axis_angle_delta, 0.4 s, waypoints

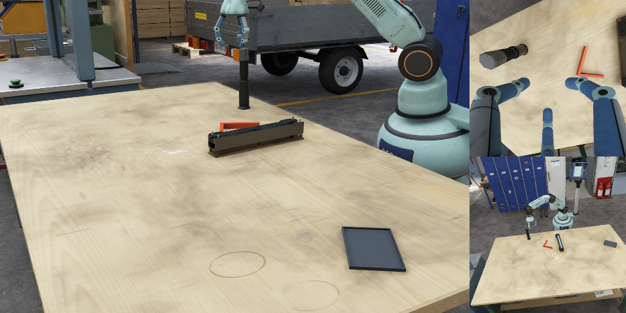R 362 -459 263, 2 -1 -100, 77 64 1, 65, tips 0 -41 147, 35 20 147, -35 20 146. Base. Camera 1170 1116 489, -43 -84 -34, -89 46 -1

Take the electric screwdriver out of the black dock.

position: -6.0 -7.9 0.8; rotation: -0.01 0.01 -1.00 28.2; gripper: 6.6; thumb: 0.0 0.0 0.0; index: 0.1 0.0 0.0; middle: 0.0 0.0 0.0
